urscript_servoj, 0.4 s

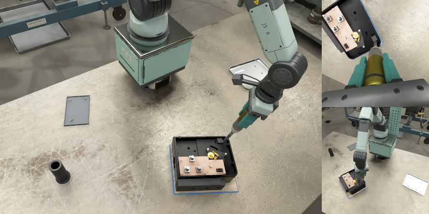R joints -2 39 7 96 -11 51 -25, 490 13 220, -8 -9 -99, -65 76 -1, 33. Camera 662 -488 829, -46 40 -80, 57 82 8
servoj([-0.0392, 0.6756, 0.1175, 1.6801, -0.1915, 0.8983, -0.4430])
rq_move(165)

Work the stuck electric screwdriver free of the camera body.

servoj([-0.0320, 0.6448, 0.1181, 1.7345, -0.1926, 0.8410, -0.4399])
rq_move(193)
